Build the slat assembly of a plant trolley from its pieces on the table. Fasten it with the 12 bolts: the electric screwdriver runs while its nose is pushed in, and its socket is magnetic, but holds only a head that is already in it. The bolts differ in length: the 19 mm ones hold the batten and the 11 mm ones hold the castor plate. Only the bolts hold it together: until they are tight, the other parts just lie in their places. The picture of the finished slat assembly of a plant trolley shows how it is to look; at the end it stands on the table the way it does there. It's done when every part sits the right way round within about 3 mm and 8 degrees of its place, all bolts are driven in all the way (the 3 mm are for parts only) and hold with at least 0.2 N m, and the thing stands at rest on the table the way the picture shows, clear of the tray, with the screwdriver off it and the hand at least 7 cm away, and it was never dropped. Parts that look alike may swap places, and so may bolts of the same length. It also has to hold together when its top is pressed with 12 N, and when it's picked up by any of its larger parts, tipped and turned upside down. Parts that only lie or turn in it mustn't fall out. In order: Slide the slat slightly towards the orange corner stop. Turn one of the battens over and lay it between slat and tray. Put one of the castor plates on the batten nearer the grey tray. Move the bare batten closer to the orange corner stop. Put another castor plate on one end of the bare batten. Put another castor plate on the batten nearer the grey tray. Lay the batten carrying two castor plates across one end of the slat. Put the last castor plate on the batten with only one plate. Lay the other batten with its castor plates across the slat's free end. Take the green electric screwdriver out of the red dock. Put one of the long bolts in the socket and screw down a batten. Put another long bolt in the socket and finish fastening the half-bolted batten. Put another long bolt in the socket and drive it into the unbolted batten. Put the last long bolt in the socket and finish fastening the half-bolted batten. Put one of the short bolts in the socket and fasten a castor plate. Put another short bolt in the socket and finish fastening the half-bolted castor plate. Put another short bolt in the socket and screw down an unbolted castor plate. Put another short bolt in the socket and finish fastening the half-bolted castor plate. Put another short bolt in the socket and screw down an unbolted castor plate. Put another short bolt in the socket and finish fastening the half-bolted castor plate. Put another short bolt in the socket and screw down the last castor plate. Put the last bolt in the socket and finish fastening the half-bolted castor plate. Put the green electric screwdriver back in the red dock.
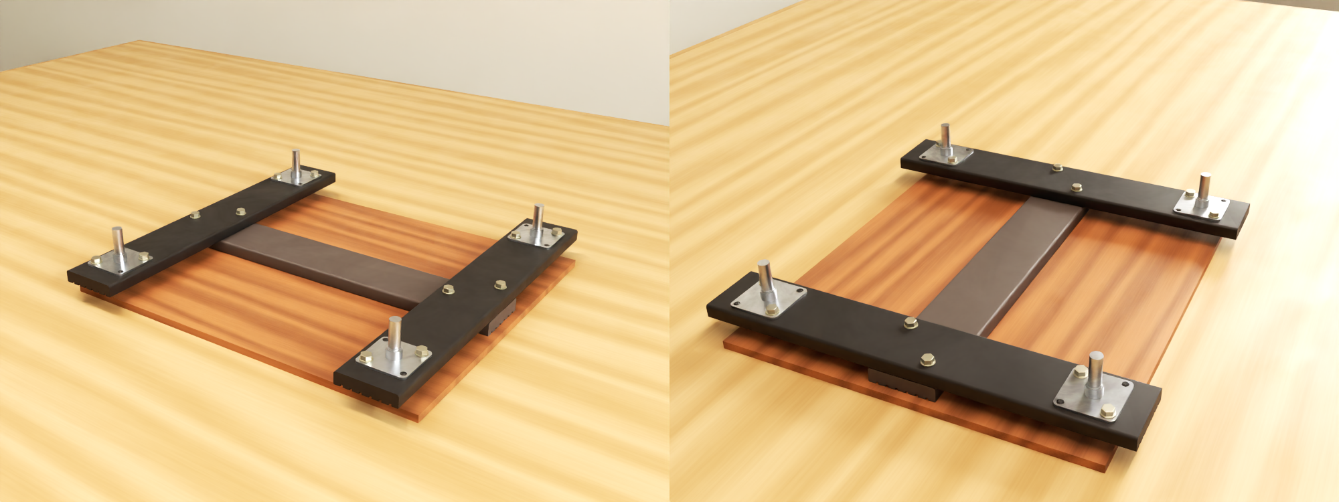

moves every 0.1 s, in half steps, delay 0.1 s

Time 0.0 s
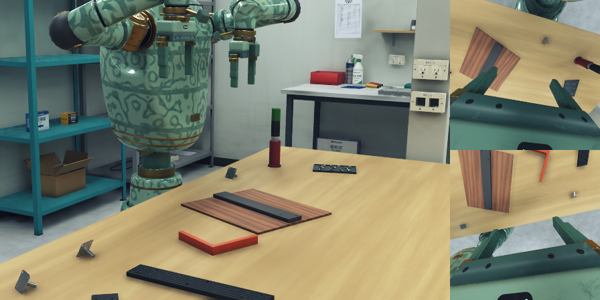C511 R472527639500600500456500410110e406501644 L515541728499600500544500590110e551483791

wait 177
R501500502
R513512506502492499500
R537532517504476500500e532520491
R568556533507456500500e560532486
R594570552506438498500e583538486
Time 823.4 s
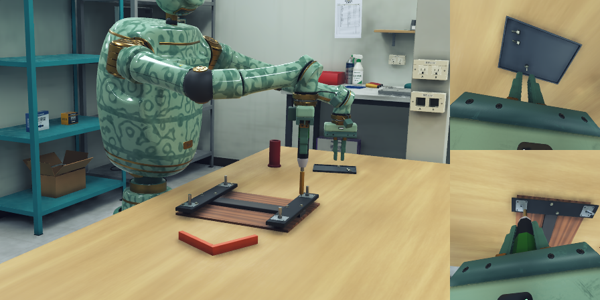C511 R556582679500600500489500401030e485535663 L603613803500600499401500510013e551546853

hold
R498502501498500501500
hold
R498498501500500500500
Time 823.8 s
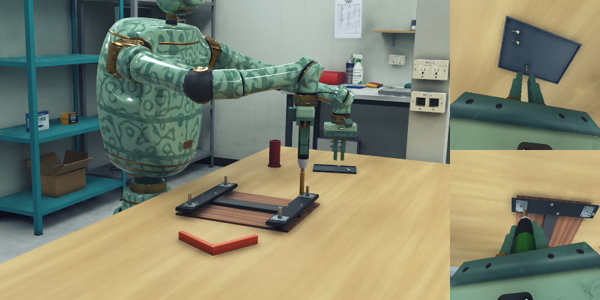C511 R556582680500600500489500401030e486535663 L603613803500600499401500510013e551546853

hold
hold
hold
hold
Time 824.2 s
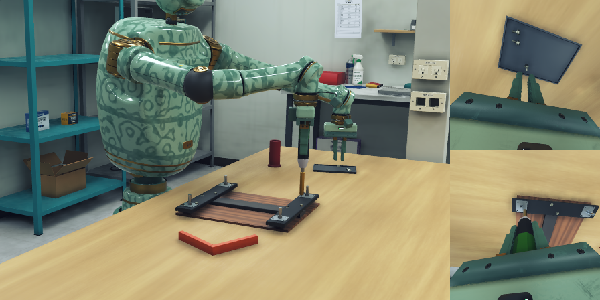C511 R556582679500600500489500401030e486535663 L603613803500600499401500510013e551546853

hold
hold
hold
hold
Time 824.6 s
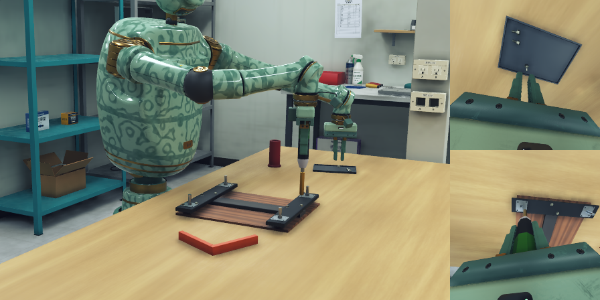C511 R556582679500600500489500401030e486535663 L603613803500600499401500510013e551546853

R499500498
R499504498
R498506501
R498506501
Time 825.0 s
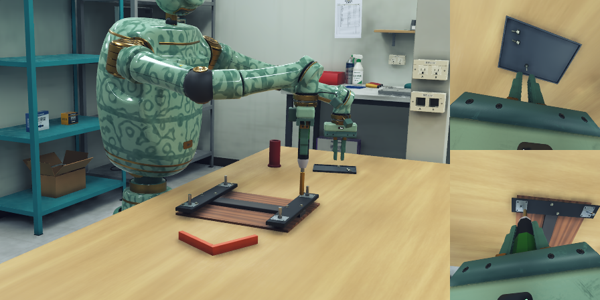C511 R556582679500600500489500401030e486535663 L603613803500600499401500510013e551546853

R498506501
R499508498
hold
hold
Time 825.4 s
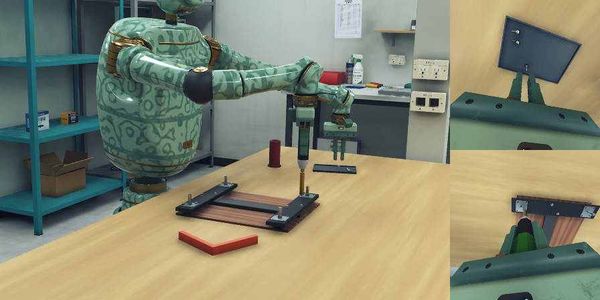C511 R556583679500600500489500401030e486535663 L603613803500600499401500510013e551546853

R498508501
hold
hold
hold
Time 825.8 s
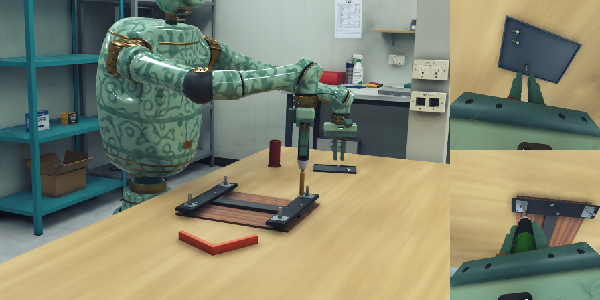C511 R556583679500600500489500401030e486535663 L603613803500600499401500510013e551546853

R499508498
hold
hold
R498508501
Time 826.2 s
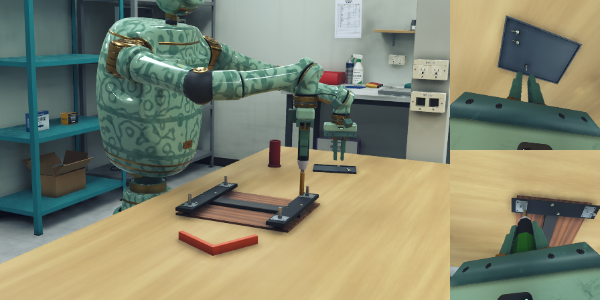C511 R556583679500600500489500401030e486535663 L603613803500600499401500510013e551546853

hold
hold
R499508498
hold
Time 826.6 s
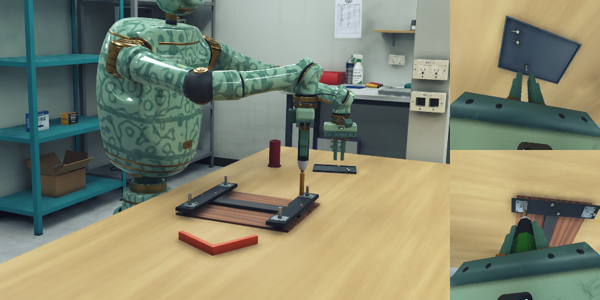C511 R556583680500600500489500401030e486535663 L603613803500600499401500510013e551546853

hold
R498508501
hold
hold
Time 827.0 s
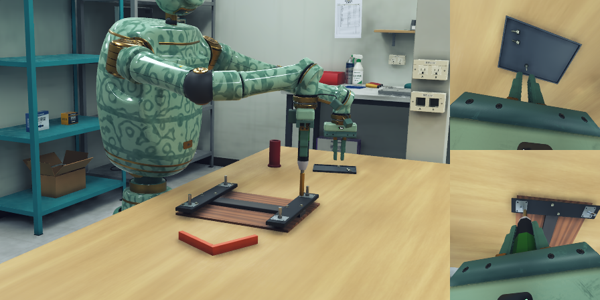C511 R556583680500600500489500401030e486536663 L603613803500600499401500510013e551546853

R499508498
hold
hold
R498508501
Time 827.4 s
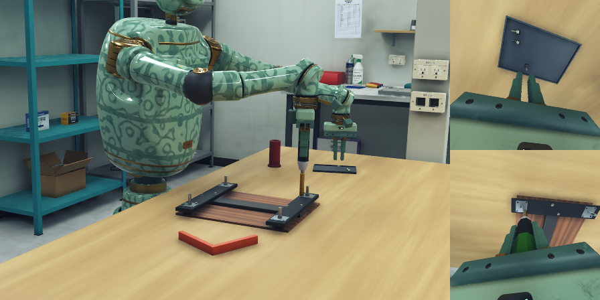C511 R556584679500600500489500401030e486536663 L603613803500600499401500510013e551546853

hold
hold
R499508498
hold
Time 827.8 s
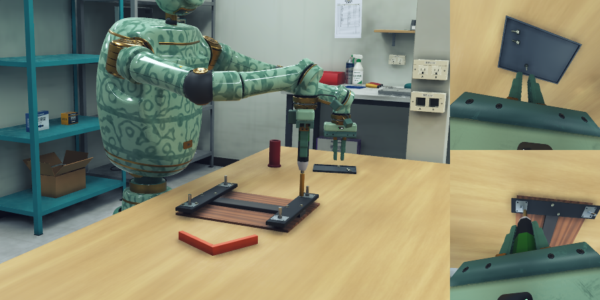C511 R556584680500600500489500401030e486536663 L603613803500600499401500510013e551546853

hold
R498508501
hold
R499508498
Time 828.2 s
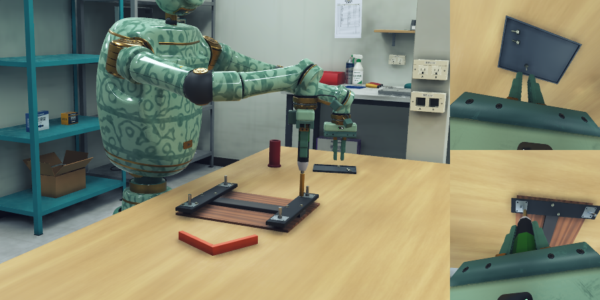C511 R556584680500600500489500401030e486536663 L603613803500600499401500510013e551546853

R499508498
hold
hold
Re498478494
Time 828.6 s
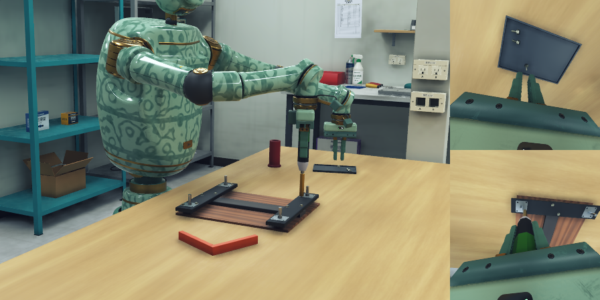C511 R556584679500600500489500401030e486536663 L603613803500600499401500510013e551546853

hold
R499506498
R497504499498500501500
R497496499
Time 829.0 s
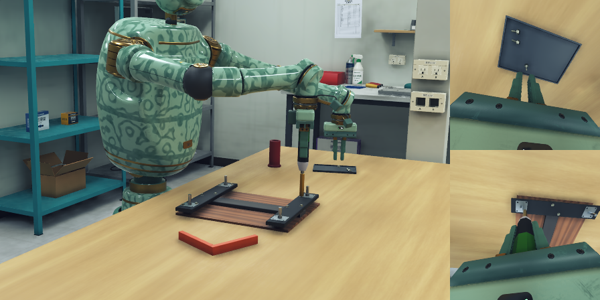C511 R556584679500600500489500401030e486533663 L603613803500600499401500510013e551545853

R499488498
R499484498
R499486498
hold
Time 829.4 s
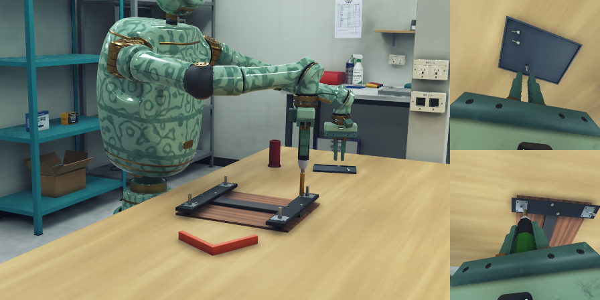C511 R556582679499600500489500401030e486532662 L603613803500600499401500510013e551546853

hold
hold
hold
hold
hold
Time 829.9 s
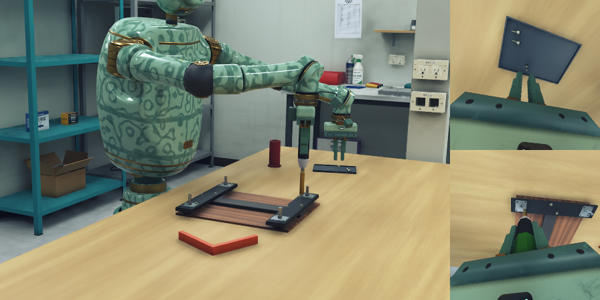C511 R556582679499600500489499401030e486531662 L603613803500600499401500510013e551545853

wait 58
L500500496
L499502491
L498504489500498500500
L498504489
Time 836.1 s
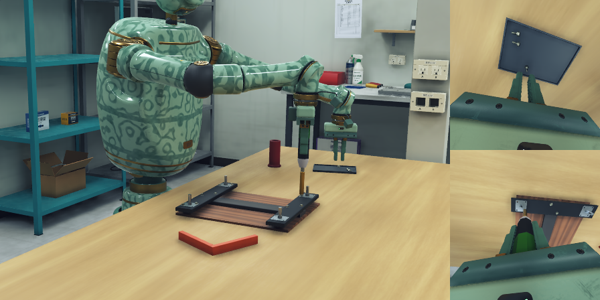C511 R556582679499600500489500401030e486531662 L603613802500600499401500510013e551546852

L498502489
L498502489
L498502489
L498504489500498500500
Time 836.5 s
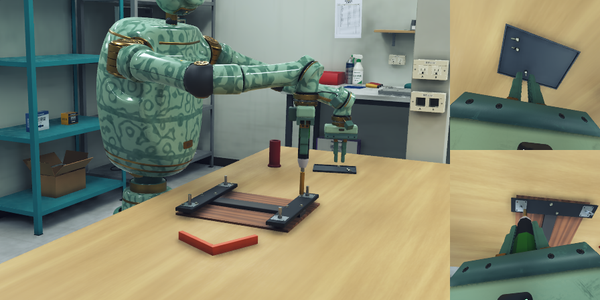C511 R556582679499600500489500401030e486531662 L603614800500600499400500509013e552546850

L498506494
L499506498
L500508500
L500508500
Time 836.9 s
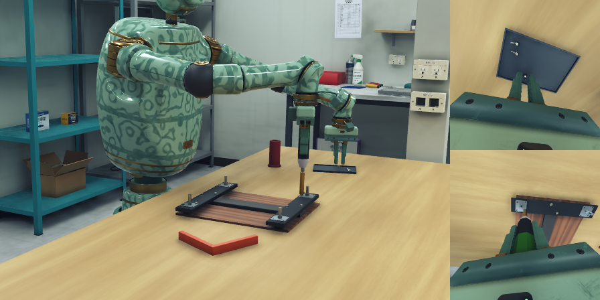C511 R556582679499600500489500401030e486531662 L603616798500600499400500508013e552547849

L498508501
L498506501
L498506501
L500506500
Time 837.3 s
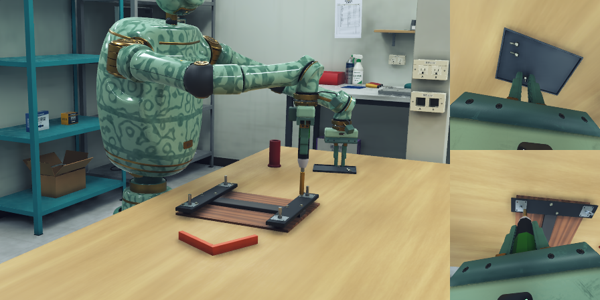C511 R556582679499600500489500401030e486531662 L603617798500600499400500508013e552548848

hold
hold
L498498501500500500497
L498498501500500500496
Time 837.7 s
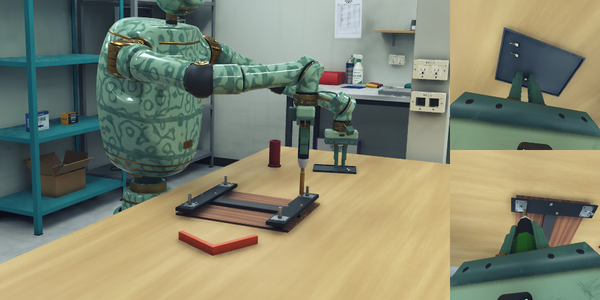C511 R556582679499600500489500401030e486531662 L603618798500600499400500508013e552548848

hold
L498498501500500500497
hold
hold
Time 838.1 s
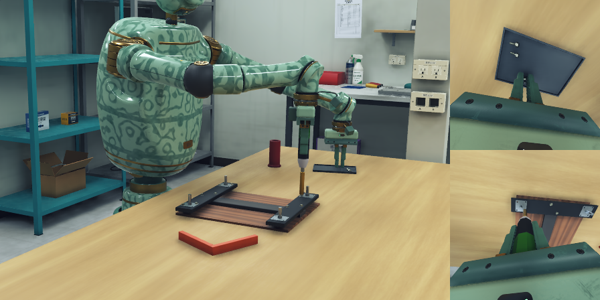C511 R556582679499600500489500401030e486531662 L603618798500600499400500508009e552548848

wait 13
L499498498500504500500
L496498498500512500500
L495498496499528498500
L492498495499548498500
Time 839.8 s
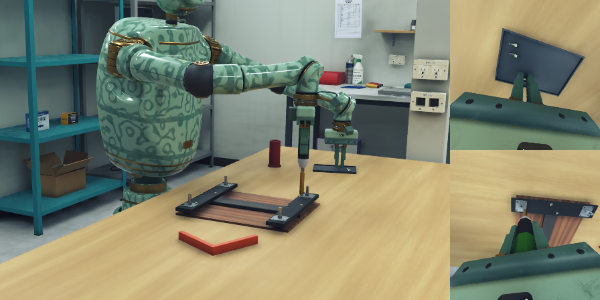C511 R556582679499600500489500401030e486531662 L603618798500600499401500512008e552548848

L491498494500558500500
L493498493500558500500
L494500494500546500500
L496500498500524500500
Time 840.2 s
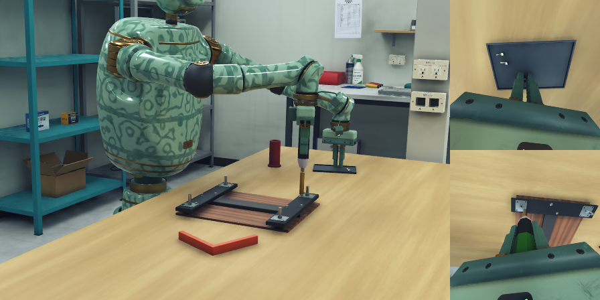C511 R556582679499600500489500401030e486531662 L602618796500600499412501548008e552549848

L497500499500508500500
hold
L498500501500500500508
hold
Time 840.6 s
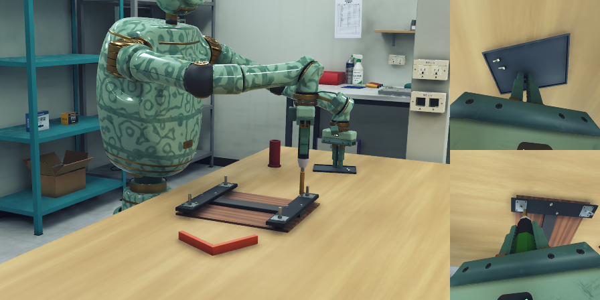C511 R556582679499600500489500401030e486531662 L601618796500600499418501557008e551549848

hold
L500498500
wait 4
L498496501
L498490501
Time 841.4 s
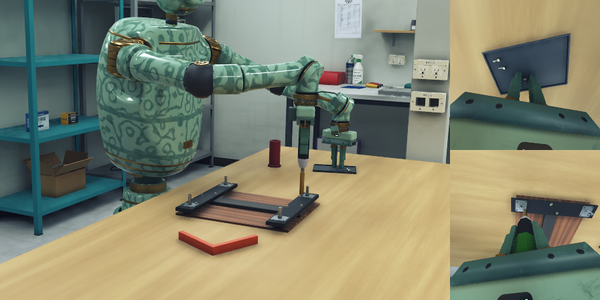C511 R556582679499600500489500401030e486531662 L602619796500600499418500557016e551550848

L500484504500494500497
L502478511500482500500
L505478516500472500500
L507482522500464500500
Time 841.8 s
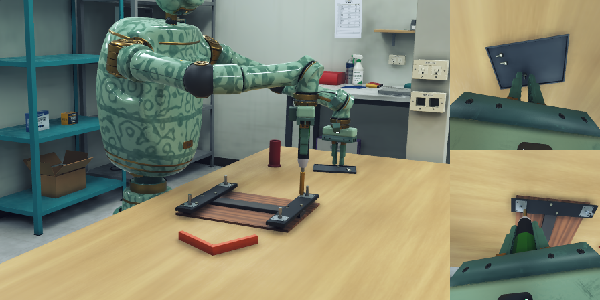C511 R556582679499600500489500401030e486531662 L602615797500600499413501550013e552548849

L506490520500468500500
L502494511500482500500
L501498502500494500503
L500498500
